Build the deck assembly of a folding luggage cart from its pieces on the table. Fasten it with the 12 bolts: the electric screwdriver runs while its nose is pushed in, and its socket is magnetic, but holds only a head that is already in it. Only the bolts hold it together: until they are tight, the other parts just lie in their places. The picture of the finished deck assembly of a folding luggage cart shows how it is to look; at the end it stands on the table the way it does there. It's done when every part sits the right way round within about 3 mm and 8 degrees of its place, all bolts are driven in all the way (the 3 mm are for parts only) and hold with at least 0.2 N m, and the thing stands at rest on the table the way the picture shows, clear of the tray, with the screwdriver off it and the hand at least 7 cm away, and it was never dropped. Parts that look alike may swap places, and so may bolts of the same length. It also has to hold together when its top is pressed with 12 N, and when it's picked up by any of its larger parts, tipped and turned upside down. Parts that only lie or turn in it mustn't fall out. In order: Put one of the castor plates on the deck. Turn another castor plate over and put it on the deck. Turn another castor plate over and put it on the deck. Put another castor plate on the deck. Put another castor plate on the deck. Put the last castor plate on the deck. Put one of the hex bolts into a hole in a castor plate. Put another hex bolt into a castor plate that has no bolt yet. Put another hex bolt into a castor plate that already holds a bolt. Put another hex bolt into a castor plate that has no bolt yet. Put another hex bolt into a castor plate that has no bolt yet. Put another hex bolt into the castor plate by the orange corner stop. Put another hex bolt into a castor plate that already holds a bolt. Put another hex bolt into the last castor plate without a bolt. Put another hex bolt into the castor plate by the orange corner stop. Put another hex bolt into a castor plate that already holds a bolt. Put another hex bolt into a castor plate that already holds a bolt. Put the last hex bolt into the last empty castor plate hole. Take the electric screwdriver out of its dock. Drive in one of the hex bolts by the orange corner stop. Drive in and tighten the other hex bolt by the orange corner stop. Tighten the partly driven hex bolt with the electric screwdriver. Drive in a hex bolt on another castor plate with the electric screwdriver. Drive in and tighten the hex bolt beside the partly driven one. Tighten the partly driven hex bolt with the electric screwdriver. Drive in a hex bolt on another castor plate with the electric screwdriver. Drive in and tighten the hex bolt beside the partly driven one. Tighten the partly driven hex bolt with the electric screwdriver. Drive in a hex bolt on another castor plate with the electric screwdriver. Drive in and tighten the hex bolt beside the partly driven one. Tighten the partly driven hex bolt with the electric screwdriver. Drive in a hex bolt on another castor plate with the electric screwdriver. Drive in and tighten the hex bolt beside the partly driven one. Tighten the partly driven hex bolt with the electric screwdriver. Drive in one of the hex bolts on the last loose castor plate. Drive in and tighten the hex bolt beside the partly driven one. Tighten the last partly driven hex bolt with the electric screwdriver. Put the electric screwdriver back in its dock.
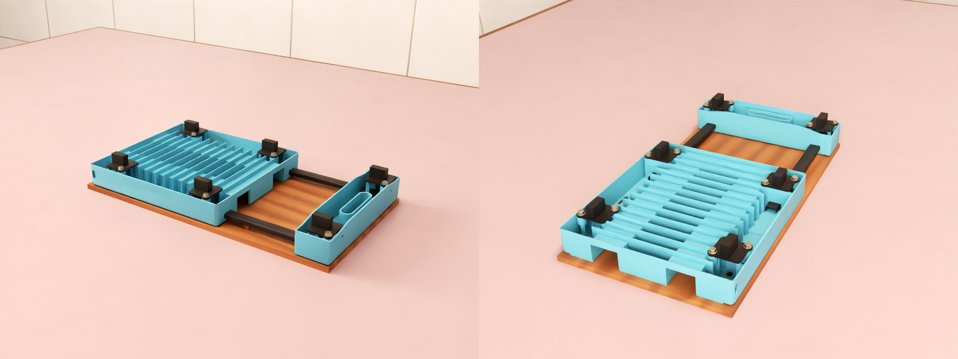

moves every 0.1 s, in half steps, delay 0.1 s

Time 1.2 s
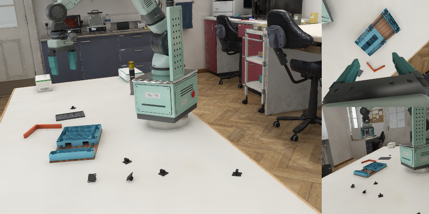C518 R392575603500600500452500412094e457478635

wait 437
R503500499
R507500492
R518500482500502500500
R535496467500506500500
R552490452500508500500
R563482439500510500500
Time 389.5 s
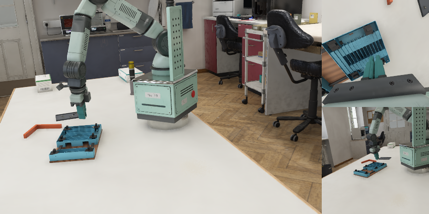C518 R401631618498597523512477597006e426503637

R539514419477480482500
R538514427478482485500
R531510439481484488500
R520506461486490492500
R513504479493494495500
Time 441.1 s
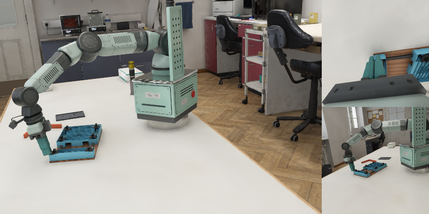C518 R379644557519598502489500599006e417553612

hold
hold
hold
hold
hold
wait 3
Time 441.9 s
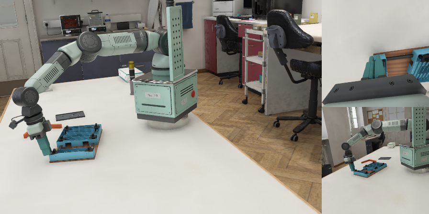C518 R379644557519598502489500599006e416553612

hold
hold
hold
hold
hold
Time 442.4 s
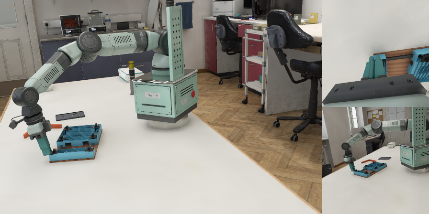C518 R379644557519598502489500599006e416553612

hold
hold
hold
hold
hold
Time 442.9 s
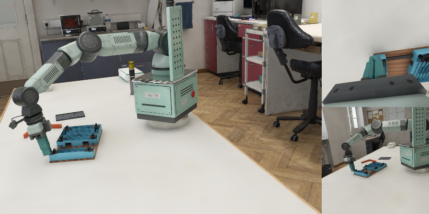C518 R379644557519598502489500599006e417553612

hold
hold
hold
hold
hold
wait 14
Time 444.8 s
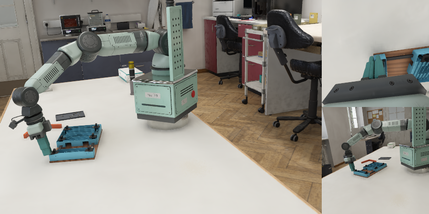C518 R379644557519598502489500599006e417553612

hold
hold
hold
hold
hold
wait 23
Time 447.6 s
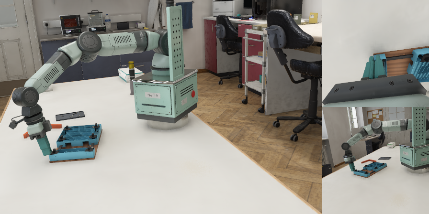C518 R379644557519598502489500599006e417553612

hold
hold
hold
hold
hold
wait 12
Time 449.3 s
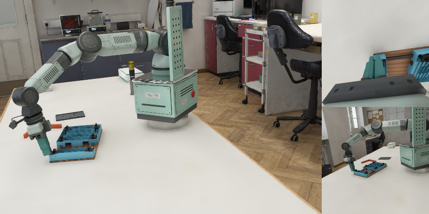C518 R379644557519598502489500599006e417553612

hold
hold
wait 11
R500502500500500500515
R500502500500500500503
R500500500
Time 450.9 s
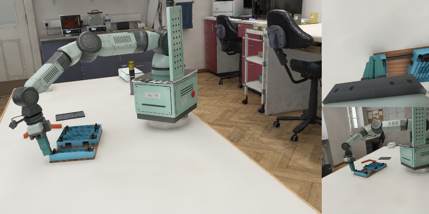C518 R379645557519598502489500599008e416553612

R500496500
R500494500
R500490500
R498484506
R493478519500500506500
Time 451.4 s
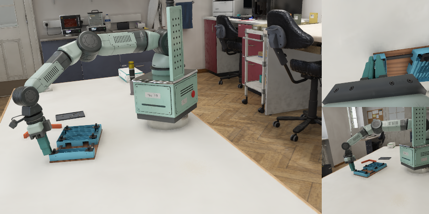C518 R379644557519598502489500599008e416552612

R487478538497500512512e491434533
R483478562493500517500
R479480584492500520500
R477482594493500523500
R478486597492500525500
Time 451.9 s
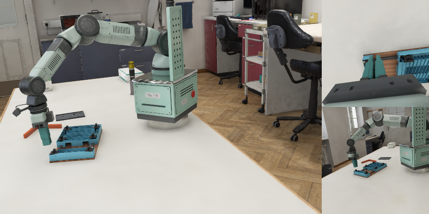C518 R375638570507600498489503599008e414534623

R479488599491500527500
R481490600491500527500
R482492603491498527500
R486494604491498527500
R489496601491498527500
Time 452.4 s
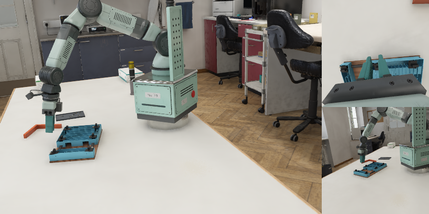C518 R370635597483598490487507599020e418515639

R491496602491498527500
R494498601491498527500e527476461
R496498600490496526500e516492461
R494498601491496527500
R498500601491496527500
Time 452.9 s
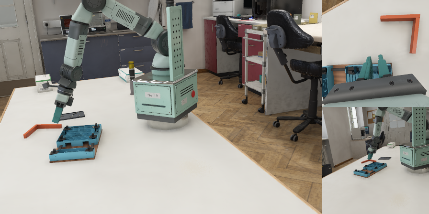C518 R368635624460590482483512598020e424507634

R499500599493498527500
R502502602493498527500
R505504599491496529500
R510508603491496529500e460546579
R510508597491494527500
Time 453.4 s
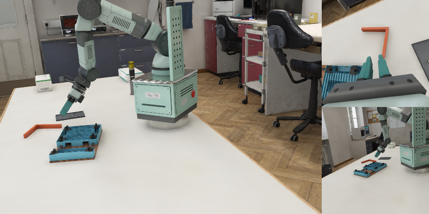C518 R369635651440576474476514596020e418514641

R513510602492494529500
R513514600492494529500
R514518594491496527500
R516522593491496527500
R518524585494496526500
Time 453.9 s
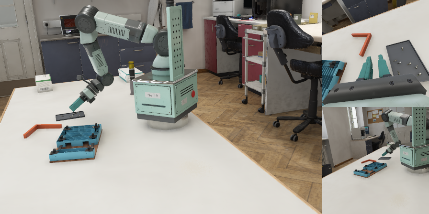C518 R373638677425556466468514594020e410530665

R515524564494496519500
R511524543497496514500
R506522522
R501518507
R499512502
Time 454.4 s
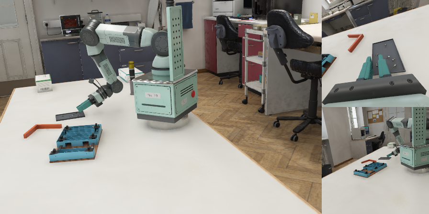C518 R376644692418543462463512592020e409546683

hold
R500502500
hold
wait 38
R500500500499500502490
R499502497
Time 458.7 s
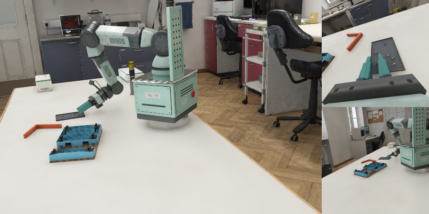C518 R376646693418543462463512592020e409547683

R498504495
R497506492500498500500
R497506492
R498508495
R499510497
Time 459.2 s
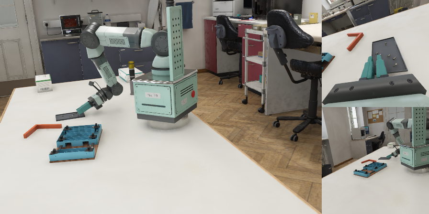C518 R376647691418542461462512592010e409549683

R500508500
R500506500
R500504500
R500504500
hold
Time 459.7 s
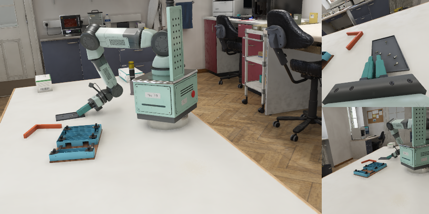C518 R376649691418542461462512592010e409550683

R500502500498500499490
hold
R500502500500500500500
hold
hold
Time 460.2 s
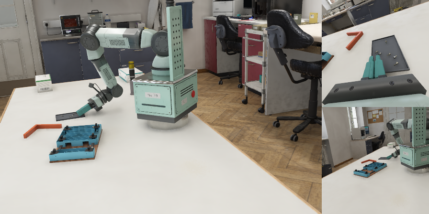C518 R376649691418541460462512592006e409551683

hold
hold
hold
hold
Re503496510
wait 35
R502500501
R502498501
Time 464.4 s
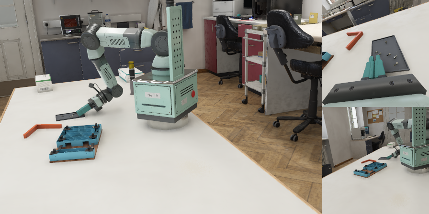C518 R375649691418541461462512592006e410550684

R500494500
R498488499
R499478493
R500466483
R501454466
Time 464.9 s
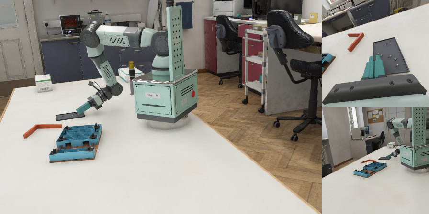C518 R376646690418542461462512592006e410548684

R499444448501502498500
R500444431501502496500
R500452420501502492500
R502464415503502486500
R502476415504504480500
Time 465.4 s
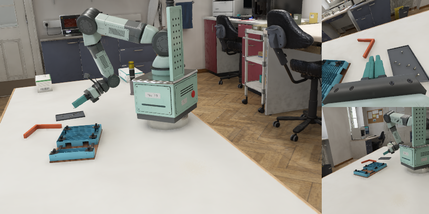C518 R376632673419546463465513593006e410531671

R501486416506506474500
R502494421508506469500
R502498430510506465500
R502500441510508465500
R502500447510506465500
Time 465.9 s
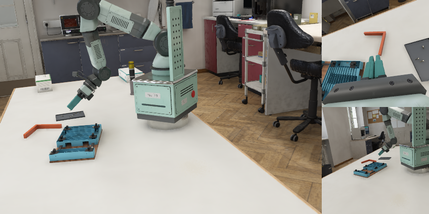C518 R376630653432567470473515595006e417513650

R501500451510506465500
R501502455512504466500
R505504457512504464500
R504506463512504466500
R503508465510504465500
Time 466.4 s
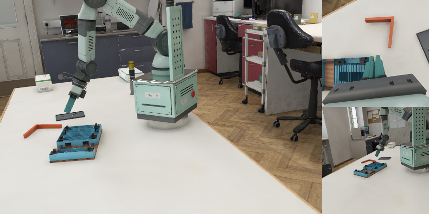C518 R377631641456588480482513598006e425502641

R503510467512504466500
R499508471512504470500e476522618
R498504473511502472500
R499504470510502470500
R503506465510500465500
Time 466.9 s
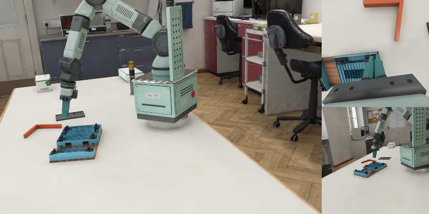C518 R376632632482598491488507599006e422505663

R506510464511500463500
R505512467510500465500
R504510469510500470500
R503508476508500475500
R503506482505500483500
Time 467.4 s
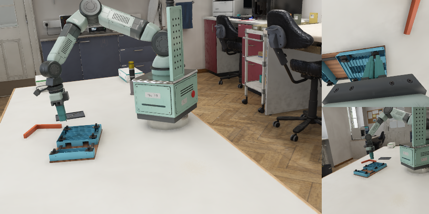C518 R377635624512599500490501599006e414520666

R502504490504500491500
hold
hold
R499500502
hold
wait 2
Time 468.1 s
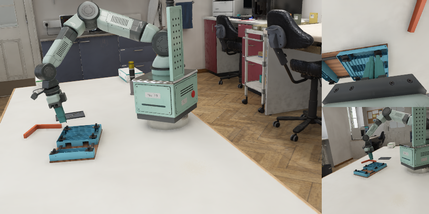C518 R377635622519598502490500600006e411525663

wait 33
R496506499501500498500
R490512498
R486522498
R483526500500500500500
R487526499
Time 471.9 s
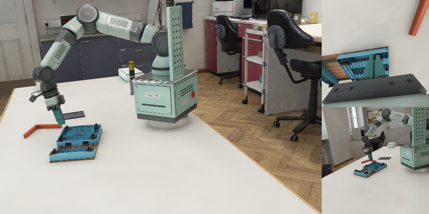C518 R375638622520598502490500600006e410528663

R492522499
R498516499
R500508500
hold
hold
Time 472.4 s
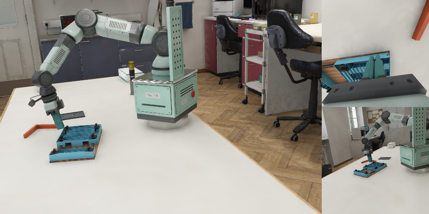C518 R374643622520598502490500600006e409532662

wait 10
R500502500
hold
R500502500
R500502500
R500504500
hold
R500502500
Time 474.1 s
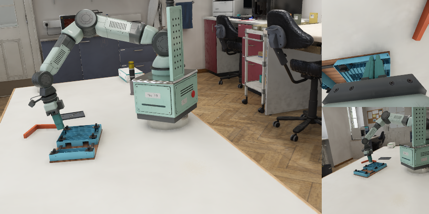C518 R374643622520598502490500600006e409533662

R500502500
hold
R500504500
hold
R500500500
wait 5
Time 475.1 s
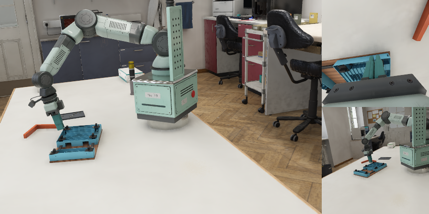C518 R374643622520598502490500600006e408533662

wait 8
R500498500
hold
R500498500
hold
R502500501
R502502501
R500502500
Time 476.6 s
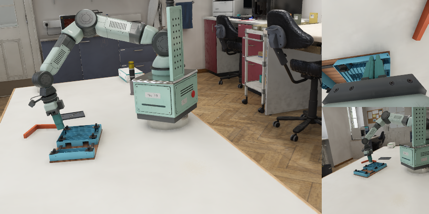C518 R374643622520598502490500600006e409533662

R500502500
R500502500
R500504500
hold
R500502500
R500502500
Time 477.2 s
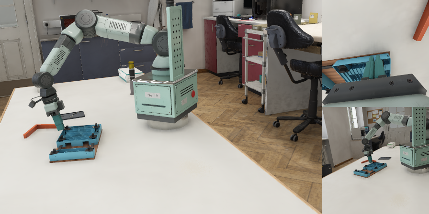C518 R374644622520598502490500600006e408533662

R500504500
hold
R500502500
R500502500
hold
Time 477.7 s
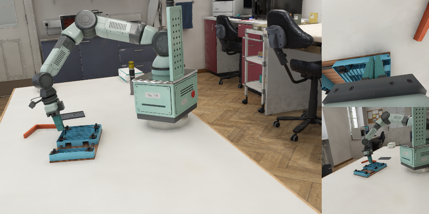C518 R374645622520598502490500600006e408534661

hold
hold
hold
hold
hold
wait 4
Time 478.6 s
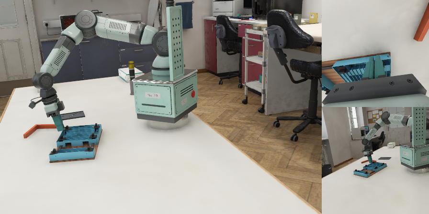C518 R374645621520598502490500600006e408534661

hold
hold
hold
hold
hold
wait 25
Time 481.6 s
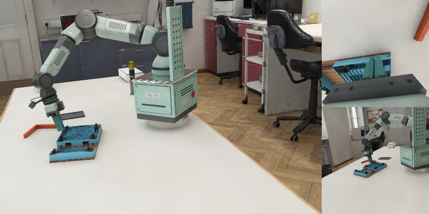C518 R374645622520598502490500600006e408534661

hold
hold
hold
hold
hold
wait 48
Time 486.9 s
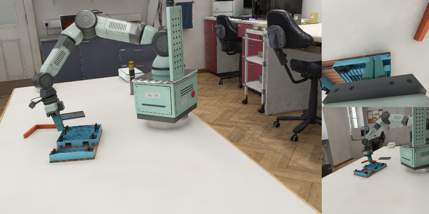C518 R374645622520598502490500600006e408534661

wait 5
R500500500500500500514
R500500500500500500504
hold
R500498500
R500494500
R501488498
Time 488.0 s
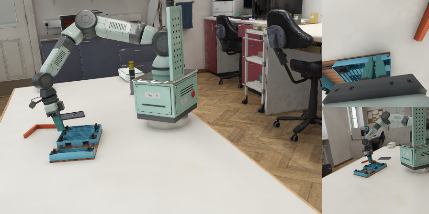C518 R374645622520598502490500600010e408534662

R500486500500502500500
R500484504501508503500
R501482509501514503510
R498484514500522504500
R497490518501530507500
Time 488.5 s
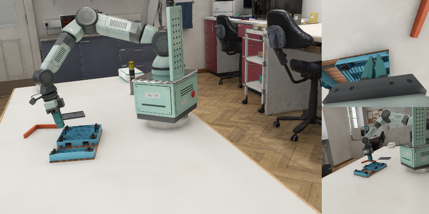C518 R374641622518598502495499600010e409530662

R496492520503536510500
R498492521503536510500
R497492523503536508500
R498492521503538508500
R498494521503538508500
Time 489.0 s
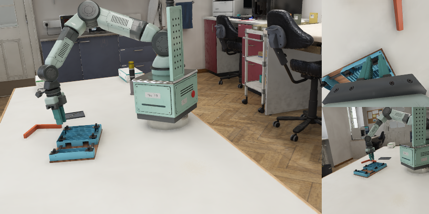C518 R373638628511599499526498596020e412523664

R498494521505536509500
R497494523506536507500
R498494521506536507500
R497496523506536507500
R498496521507536505500
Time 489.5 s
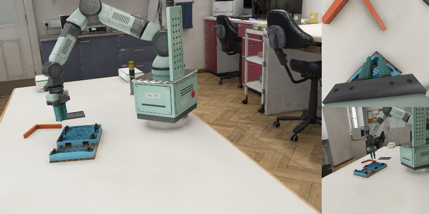C518 R373637634504600501558497582020e415516662

R496496520507536505500
R498496521509538506500
R498496521509538504500
R498496521509538504500
R497498523509536504500
